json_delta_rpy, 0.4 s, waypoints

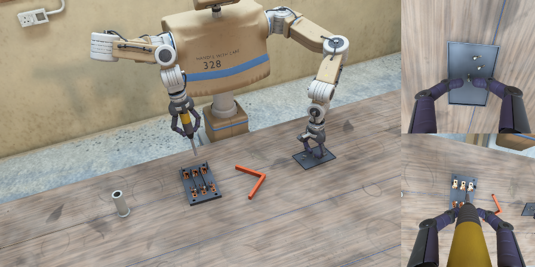R 338 -245 241, 3 10 -99, -11 99 10, 26, tips 0 -22 146, 0 21 146. L 430 230 21, -1 0 -100, -98 -21 1, 14, tips 0 15 130, 0 -15 130. Base. Camera 1372 -416 1025, -78 16 -61, 29 95 -12

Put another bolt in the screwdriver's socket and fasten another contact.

{"right": {"position": {"x": -8.5, "y": 55.4, "z": -13.3}, "rotation": {"roll": 24.0, "pitch": 4.6, "yaw": -13.9}, "grip": 0.09, "thumb": {"thumb_x": 0.0, "thumb_y": 22.1, "thumb_z": -9.2}, "index": {"index_x": 0.0, "index_y": -32.0, "index_z": -16.0}}, "left": {"position": {"x": -0.2, "y": -0.3, "z": 0.2}, "thumb": {"thumb_x": 0.0, "thumb_y": -0.1, "thumb_z": 0.0}, "index": {"index_x": 0.0, "index_y": 0.0, "index_z": -0.6}}}
